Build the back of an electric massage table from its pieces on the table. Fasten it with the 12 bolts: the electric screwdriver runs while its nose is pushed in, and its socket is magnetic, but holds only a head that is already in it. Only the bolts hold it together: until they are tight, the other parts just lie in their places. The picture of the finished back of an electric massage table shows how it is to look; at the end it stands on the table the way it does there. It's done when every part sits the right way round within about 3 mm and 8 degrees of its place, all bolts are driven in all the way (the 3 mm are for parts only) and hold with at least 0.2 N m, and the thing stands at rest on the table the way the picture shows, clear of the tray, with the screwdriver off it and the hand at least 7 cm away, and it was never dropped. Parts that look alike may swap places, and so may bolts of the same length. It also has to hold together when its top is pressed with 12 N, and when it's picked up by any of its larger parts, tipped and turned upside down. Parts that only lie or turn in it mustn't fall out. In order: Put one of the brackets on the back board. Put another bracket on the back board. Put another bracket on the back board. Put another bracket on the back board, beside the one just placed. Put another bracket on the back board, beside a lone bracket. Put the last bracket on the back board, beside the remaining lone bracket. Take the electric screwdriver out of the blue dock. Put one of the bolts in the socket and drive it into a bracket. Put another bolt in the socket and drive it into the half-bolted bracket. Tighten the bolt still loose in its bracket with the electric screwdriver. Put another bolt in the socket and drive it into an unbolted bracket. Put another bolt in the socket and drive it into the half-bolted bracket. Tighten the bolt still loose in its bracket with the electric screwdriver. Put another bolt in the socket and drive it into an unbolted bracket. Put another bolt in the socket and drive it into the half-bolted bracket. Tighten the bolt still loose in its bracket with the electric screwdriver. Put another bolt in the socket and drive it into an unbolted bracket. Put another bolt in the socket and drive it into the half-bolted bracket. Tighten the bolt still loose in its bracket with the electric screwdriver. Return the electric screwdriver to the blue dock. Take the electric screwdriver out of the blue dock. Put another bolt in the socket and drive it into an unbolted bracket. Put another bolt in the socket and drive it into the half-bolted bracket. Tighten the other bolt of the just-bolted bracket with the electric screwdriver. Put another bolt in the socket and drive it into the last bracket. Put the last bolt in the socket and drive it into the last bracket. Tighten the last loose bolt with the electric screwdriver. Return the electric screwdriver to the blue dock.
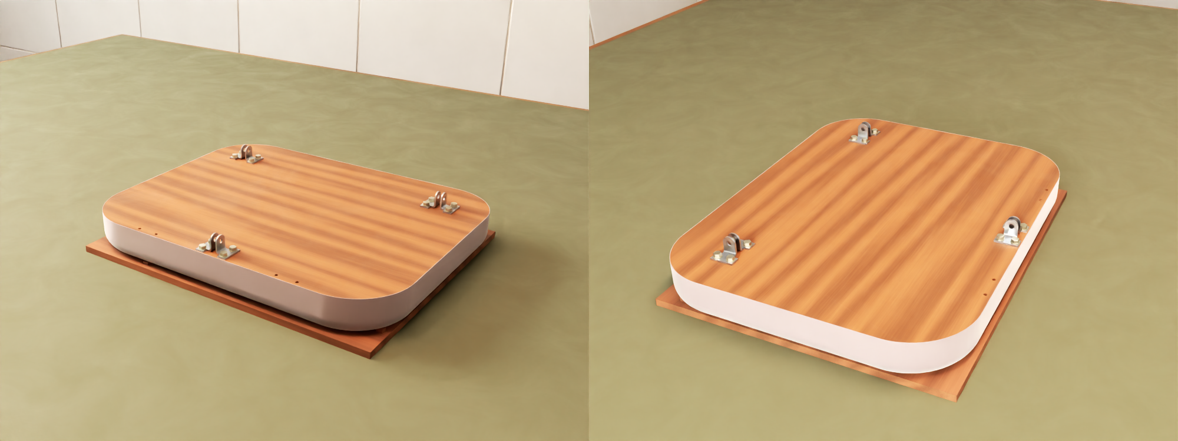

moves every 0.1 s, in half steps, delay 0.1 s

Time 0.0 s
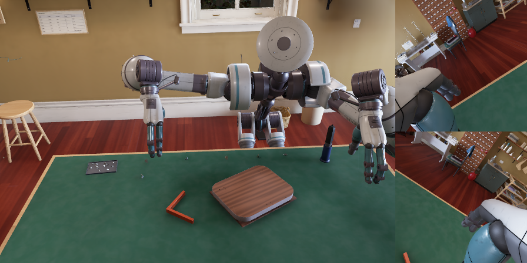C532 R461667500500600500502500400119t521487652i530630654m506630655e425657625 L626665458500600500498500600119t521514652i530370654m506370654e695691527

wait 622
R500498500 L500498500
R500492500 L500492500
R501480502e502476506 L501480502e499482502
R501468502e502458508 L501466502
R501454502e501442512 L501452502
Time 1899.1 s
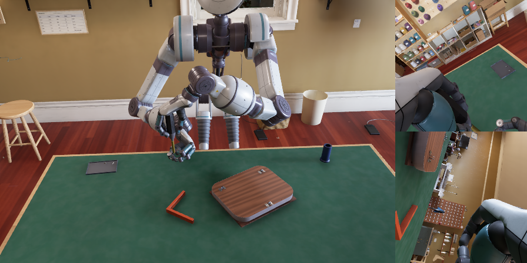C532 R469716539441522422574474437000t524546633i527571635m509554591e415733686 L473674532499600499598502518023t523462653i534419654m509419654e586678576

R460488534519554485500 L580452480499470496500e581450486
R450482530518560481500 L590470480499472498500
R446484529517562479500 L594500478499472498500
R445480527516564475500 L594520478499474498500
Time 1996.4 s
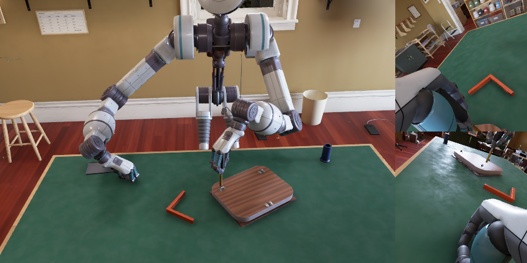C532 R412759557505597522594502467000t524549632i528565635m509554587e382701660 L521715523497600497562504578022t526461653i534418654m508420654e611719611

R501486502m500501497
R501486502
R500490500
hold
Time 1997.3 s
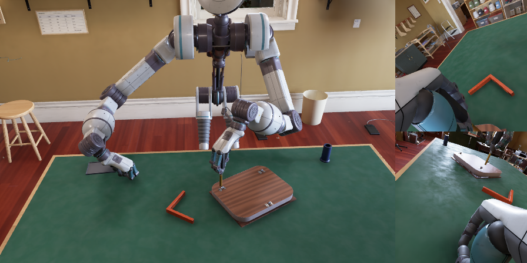C532 R412756557505597522594502467000t524549632i528565635m509554583e382701660 L521715523497600497562504578022t526461653i534418654m508420654e610719611

Rt501503499m500501499
Rm500501498
Ri500498499
hold
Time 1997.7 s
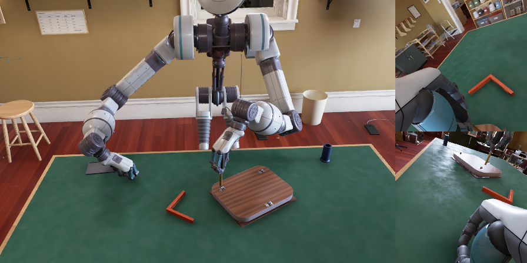C532 R412756557505597522594502467000t524549633i528565635m509555582e382701660 L521715523497600497562504578022t526461653i534418654m508420654e610719611

Rm500499501
hold
hold
Rm500500501
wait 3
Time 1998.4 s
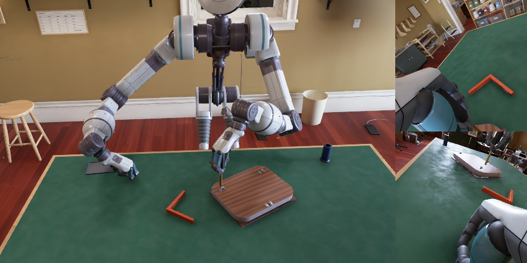C532 R412756557505597522594502467000t524549633i528565635m509555583e382701660 L521715523497600497562504578022t526461653i534418654m508420654e610719611

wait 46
R501498502 Lt498475491
R504492501499500504500
R510482497494502510500
R521468494490506515500
R531454492485508521500
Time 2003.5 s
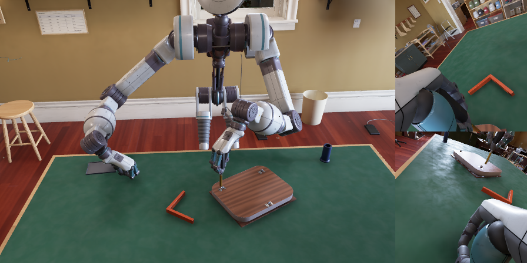C532 R414753556500598519593507465000t524549633i528565635m509555583e381700662 L521715523497600497562504578022t526462653i534418654m508420654e610719611

R541438489480510526500
R548426485477510529500
R552422486474510528500
R552420486470510525500
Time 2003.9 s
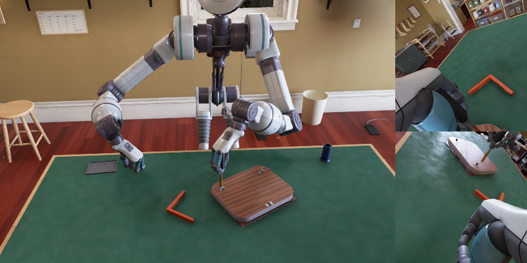C532 R421741553483598507589518458000t524549633i528565635m509555583e378696664 L521715523497600497562504578022t526462653i534418654m508420654e610719611

R550422486467510524500
R550426486467508522500 L501494502
R550432486465506518500 L501484502
R550442486463506516500 L498470501500502500500
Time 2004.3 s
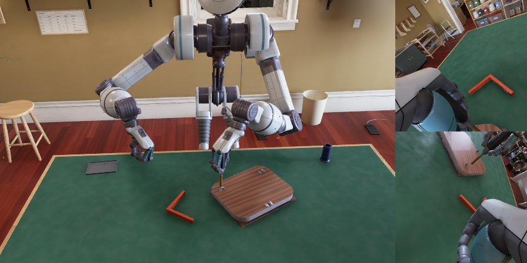C532 R430725549466593487582522447000t524549633i528565635m509555583e376693664 L521715523497600497562504578022t526462653i534418654m509420654e610719611

R548452487462506514500 L496448499500506500500
R548464487462504514500 L492428502500510500500
R546474485462504513500 L488408501500510500500
R546484487459502511500 L480400503502512499500
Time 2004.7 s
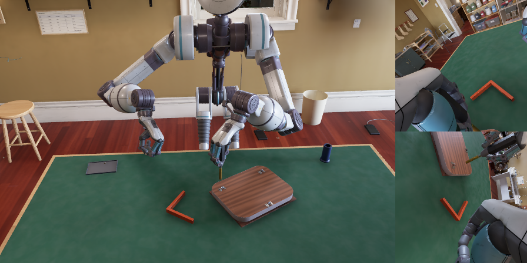C532 R440715545456583465578516439000t524549633i528565635m509555583e378696664 L520704523497600497566504575022t526462653i534418654m509420654e610715606

R546494487459502511500 L472396505502512499500
R546502487459502511500 L463398508502512499500
R546508485459500509500 L455404510500512500500
R546514485459498509500 L445410511500514500500
